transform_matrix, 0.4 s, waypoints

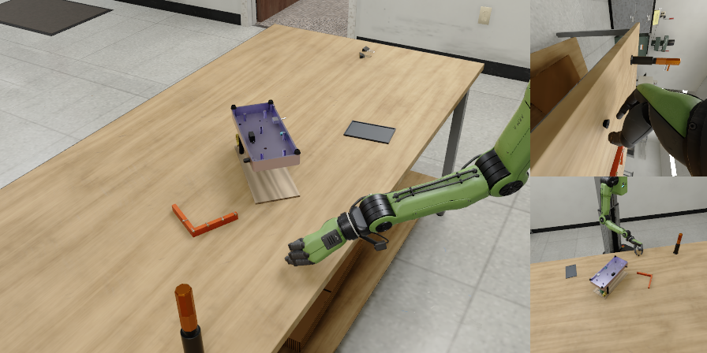R 528 -345 29, 51 -63 -58, 78 62 1, 17, tips 15 24 125, 15 69 125, 6 44 74, -10 40 66. Base. Camera 782 578 937, -16 -80 -58, -97 23 -4
matrix: -0.355 0.784 0.510 0.528 0.463 0.621 -0.632 -0.345 -0.812 0.011 -0.583 0.029; gripper: 0.017; thumb: 0.015 0.024 0.125; index: 0.015 0.069 0.125; middle: 0.006 0.044 0.074; ring: -0.010 0.040 0.066
base: 0.000 0.000 0.000

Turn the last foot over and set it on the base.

matrix: -0.311 0.708 0.634 0.523 0.311 0.706 -0.636 -0.343 -0.898 0.000 -0.440 0.011
